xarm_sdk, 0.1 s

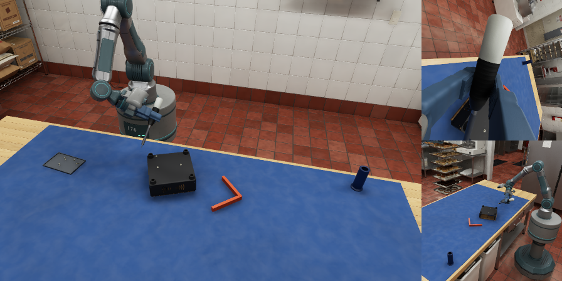R 415 247 195, -30 79 -53, 49 61 63, 26. Base. Camera 1429 695 884, -79 -17 -59, -23 97 3
arm.set_servo_cartesian([414.6, 246.5, 194.5, 130.1, -34.5, 175.2])
arm.set_gripper_position(247)
base.move(0.0, 0.0, 0.0)

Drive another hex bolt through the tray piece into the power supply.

arm.set_servo_cartesian([427.2, 288.4, 215.6, 126.4, -47.0, 169.1])
arm.set_gripper_position(0)
base.move(0.0, -0.1, 0.0)
